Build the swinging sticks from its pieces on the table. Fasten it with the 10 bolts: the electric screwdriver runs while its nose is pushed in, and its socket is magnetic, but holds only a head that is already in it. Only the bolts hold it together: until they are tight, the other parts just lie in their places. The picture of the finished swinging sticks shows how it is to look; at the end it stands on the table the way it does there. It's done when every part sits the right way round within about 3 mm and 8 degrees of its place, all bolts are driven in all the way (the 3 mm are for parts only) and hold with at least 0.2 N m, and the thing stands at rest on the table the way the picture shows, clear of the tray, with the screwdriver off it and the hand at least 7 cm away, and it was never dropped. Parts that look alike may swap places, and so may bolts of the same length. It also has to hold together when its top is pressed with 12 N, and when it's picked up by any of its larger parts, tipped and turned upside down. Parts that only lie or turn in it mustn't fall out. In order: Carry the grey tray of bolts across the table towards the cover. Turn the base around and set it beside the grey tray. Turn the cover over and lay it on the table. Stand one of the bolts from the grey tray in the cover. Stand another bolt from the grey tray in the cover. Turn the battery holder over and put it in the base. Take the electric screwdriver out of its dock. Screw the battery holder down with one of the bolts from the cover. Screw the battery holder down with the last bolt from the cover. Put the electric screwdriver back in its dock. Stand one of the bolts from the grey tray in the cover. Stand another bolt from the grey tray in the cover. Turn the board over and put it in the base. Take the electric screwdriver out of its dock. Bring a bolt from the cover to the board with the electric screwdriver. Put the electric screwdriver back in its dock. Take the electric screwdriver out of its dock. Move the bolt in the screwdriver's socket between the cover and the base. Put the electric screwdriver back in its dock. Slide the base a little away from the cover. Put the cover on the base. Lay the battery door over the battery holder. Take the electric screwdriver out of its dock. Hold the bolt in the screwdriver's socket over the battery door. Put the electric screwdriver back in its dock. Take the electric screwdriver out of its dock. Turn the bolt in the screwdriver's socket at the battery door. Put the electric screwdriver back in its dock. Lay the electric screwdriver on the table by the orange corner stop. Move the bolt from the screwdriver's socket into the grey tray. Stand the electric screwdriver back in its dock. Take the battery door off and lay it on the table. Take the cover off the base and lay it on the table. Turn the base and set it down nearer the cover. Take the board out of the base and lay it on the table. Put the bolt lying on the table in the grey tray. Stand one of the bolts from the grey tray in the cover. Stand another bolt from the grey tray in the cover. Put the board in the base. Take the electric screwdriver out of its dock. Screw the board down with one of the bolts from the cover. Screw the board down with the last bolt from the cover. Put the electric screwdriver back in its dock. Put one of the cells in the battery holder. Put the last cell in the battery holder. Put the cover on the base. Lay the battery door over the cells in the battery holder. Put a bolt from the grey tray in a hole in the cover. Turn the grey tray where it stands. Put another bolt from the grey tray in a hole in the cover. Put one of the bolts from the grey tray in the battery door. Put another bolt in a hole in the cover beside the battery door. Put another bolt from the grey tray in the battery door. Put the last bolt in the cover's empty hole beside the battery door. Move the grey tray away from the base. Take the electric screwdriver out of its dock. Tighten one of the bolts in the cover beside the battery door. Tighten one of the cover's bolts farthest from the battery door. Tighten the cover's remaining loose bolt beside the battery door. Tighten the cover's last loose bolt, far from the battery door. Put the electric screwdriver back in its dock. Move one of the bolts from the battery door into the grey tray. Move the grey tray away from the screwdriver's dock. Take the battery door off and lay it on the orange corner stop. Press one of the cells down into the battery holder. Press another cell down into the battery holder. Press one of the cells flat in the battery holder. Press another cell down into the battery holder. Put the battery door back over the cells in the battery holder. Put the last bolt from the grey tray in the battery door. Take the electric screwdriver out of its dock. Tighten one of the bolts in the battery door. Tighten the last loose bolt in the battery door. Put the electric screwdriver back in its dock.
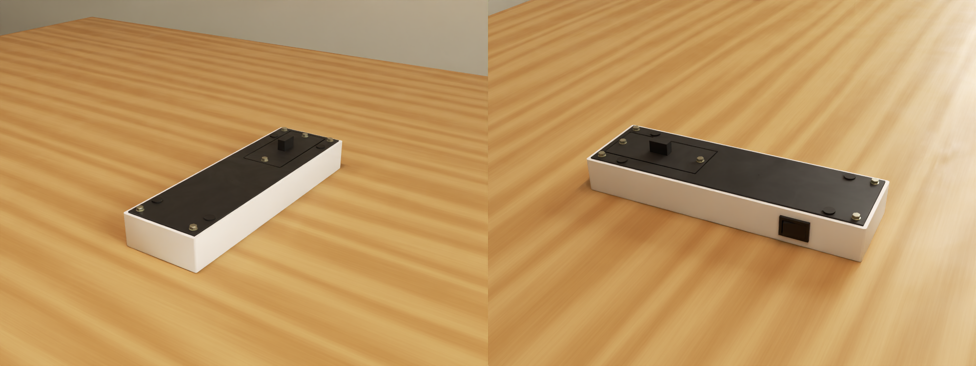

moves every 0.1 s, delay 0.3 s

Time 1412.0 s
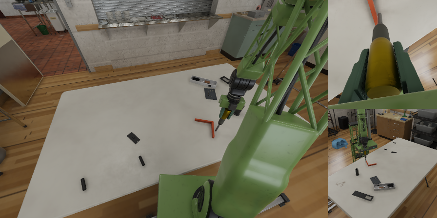C548 R587645364497599484598500481034e573476328 E502548

hold
hold
hold
hold
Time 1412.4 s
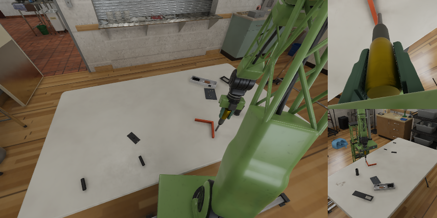C548 R587645364497599484598500481034e573476328 E502548

hold
hold
hold
hold
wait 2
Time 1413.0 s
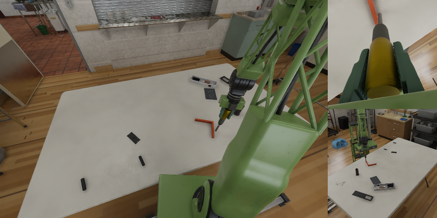C548 R587645364497599484598500481034e573476328 E502548

R500493500
R500482500
R498473504
R495471512501501500500
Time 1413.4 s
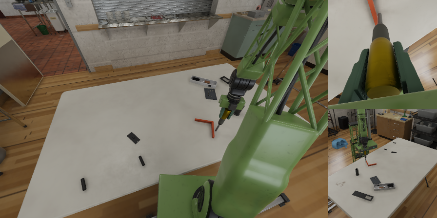C548 R587645364497599484598500481034e573476328 E502548

R491478524501502500500
R486489537500503501500
R483498546500504501500
R483501548501504501500
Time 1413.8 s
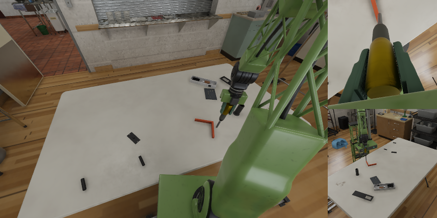C548 R586635366497599484598500480034e569472319 E502548

R483500547502504502500
R483501548502504502500
R482502548501504501500
R480502547501504501500
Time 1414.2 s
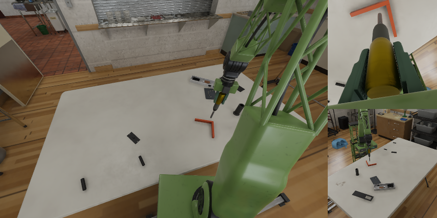C548 R579632385495599485597501475034e566475328 E502548

R479502547501504502500
R481501547502504501500
R482503548502504501500
R481503548501504502500
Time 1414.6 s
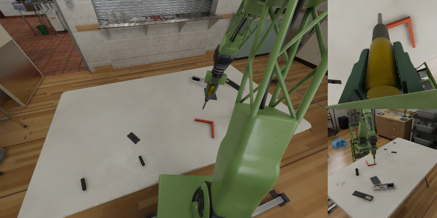C548 R570633406492599486595503469034e563481340 E502548

R480502548501504502500
R481501547501504501500
R481501546501503501500
R482502549501503502500
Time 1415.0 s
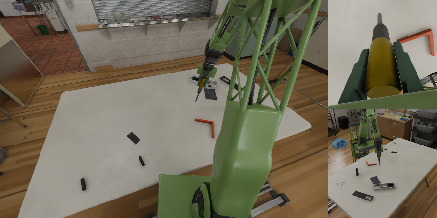C548 R561634427489599488593506464034e559488353 E502548

R482502550501504502500
R481502548501504501500
R480502547502504501500
R480503547502504502500
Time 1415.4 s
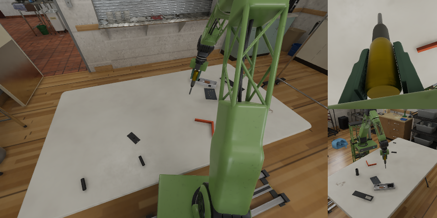C548 R553635448486598489591508459034e556497366 E502548

R480503547501504502500
R480503548501504501500
R481502546501504501500
R482501541501504502500
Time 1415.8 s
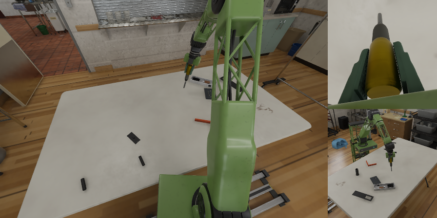C548 R544636470484598491588511454034e552507379 E502548

R486500533
R491499524501502501500
R495499515
R497500508
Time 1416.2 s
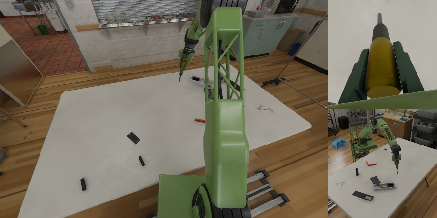C548 R535637489481598493585512448034e548520391 E502548

hold
hold
hold
hold
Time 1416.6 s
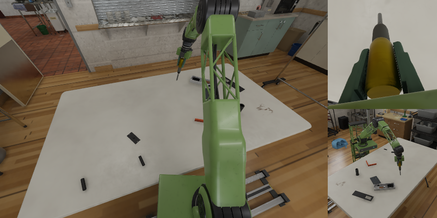C548 R532637497480598494584514447034e546525396 E502548

hold
hold
hold
B500498500
B502492502
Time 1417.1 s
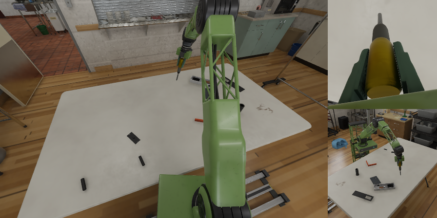C548 R532637497480598494584514447034e546525396 E502548

B507483505
B510472507
R501499501 B512462509
B516455512
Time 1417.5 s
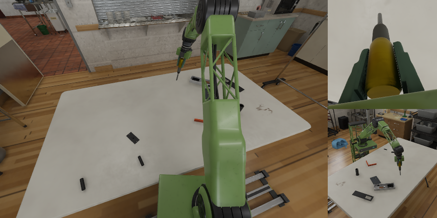C548 R532637497480598494584514447034e546525395 E502548

B518449514
B518443514
B518440515
B518439516
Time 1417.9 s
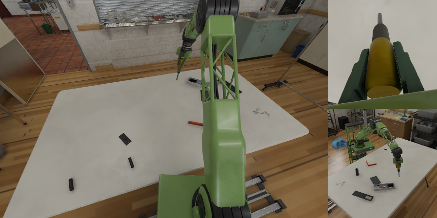C548 R532637497480598494584513447034e545525395 E502548

B517440515
B515443514
B513447513
B512453512
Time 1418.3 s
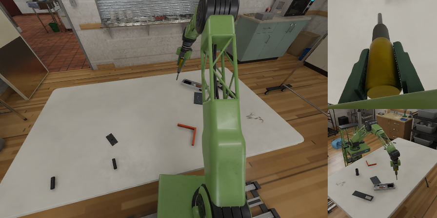C548 R532637497480598494584514447034e544525395 E502548

B510460511
B507469508
B504479505
B502490502
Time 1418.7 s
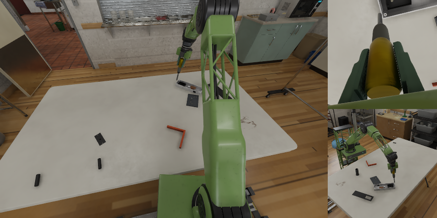C548 R532637497480598494584514447034e545525395 E502548

hold
hold
hold
hold
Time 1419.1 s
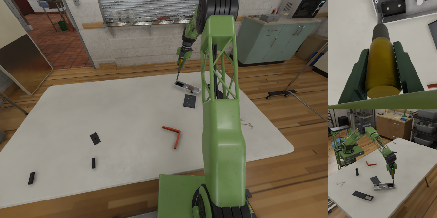C548 R532637497480598494584514447034e546525396 E502548

hold
hold
hold
hold
hold
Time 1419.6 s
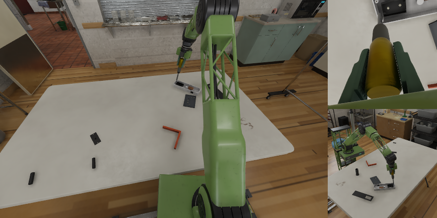C548 R532637497480598494584514447034e546525396 E502548

hold
hold
hold
hold
hold
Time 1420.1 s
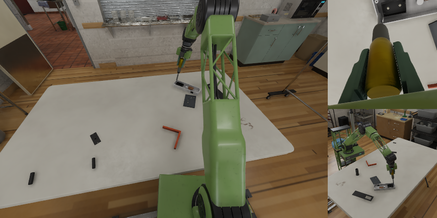C548 R532637497480598494584514447034e546525396 E502548

hold
hold
hold
hold
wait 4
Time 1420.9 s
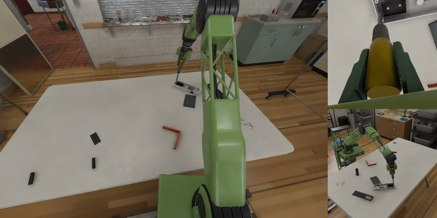C548 R532637497480598494584514447034e546525396 E502548

hold
hold
hold
hold
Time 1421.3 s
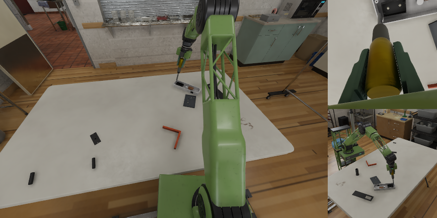C548 R532637497480598494584514447034e546525396 E502548

hold
hold
hold
hold
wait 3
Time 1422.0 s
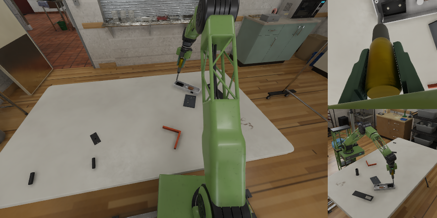C548 R532637497480598494584514447034e546525396 E502548

hold
hold
hold
hold
hold
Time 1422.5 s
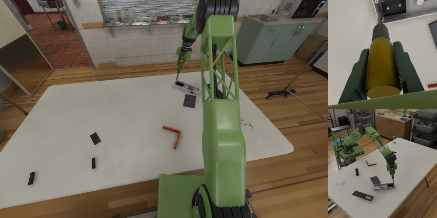C548 R532637497480598494584514447034e546525396 E502548

hold
hold
hold
hold
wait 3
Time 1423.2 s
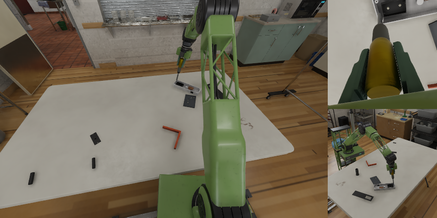C548 R532637497480598494584514447034e546525396 E502548

hold
hold
hold
hold
hold
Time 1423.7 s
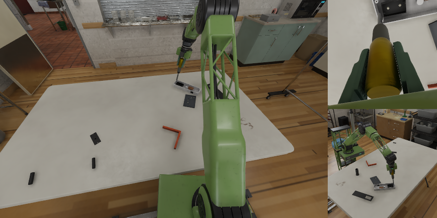C548 R532637497480598494584514447034e546525396 E502548

hold
hold
hold
hold
hold
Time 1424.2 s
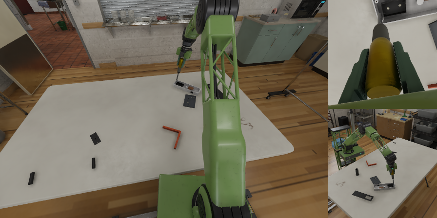C548 R532637497480598494584514447034e546525396 E502548

hold
hold
hold
hold
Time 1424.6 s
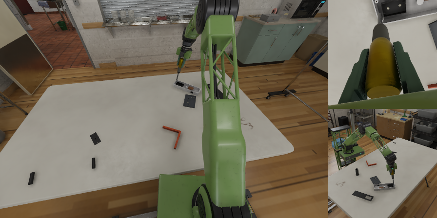C548 R532637497480598494584514447034e546525396 E502548

hold
hold
hold
hold
hold
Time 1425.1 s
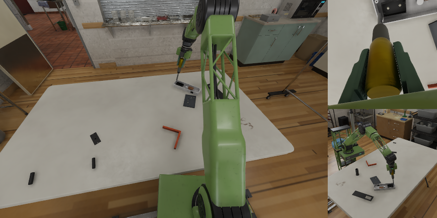C548 R532637497480598494584514447034e546525396 E502548

hold
hold
hold
hold
hold
